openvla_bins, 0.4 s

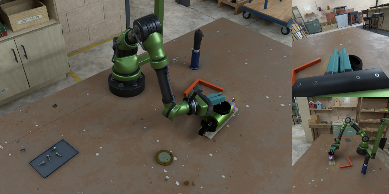R 289 2 1159, 90 -22 38, 43 58 -69, 7. Camera 871, 0 -76 -65

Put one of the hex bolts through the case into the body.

127 129 129 126 128 128 0
